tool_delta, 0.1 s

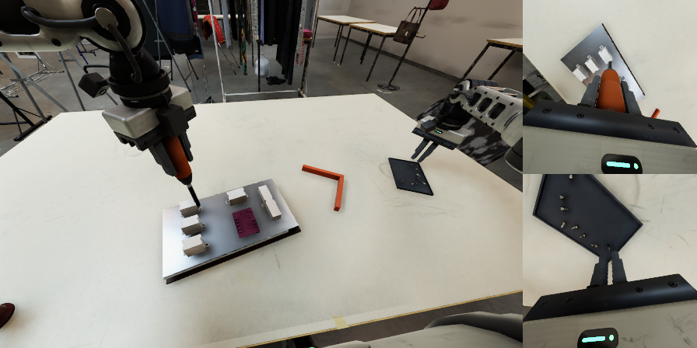R 530 383 449, 0 100 0, -55 0 84, 9. L -159 224 248, 0 100 1, 44 -1 90, 34. Base. Head -8 46. Camera 421, 0 72 69, 100 0 0

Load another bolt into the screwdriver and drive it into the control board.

R500500500500500500501 L500499505500500500466
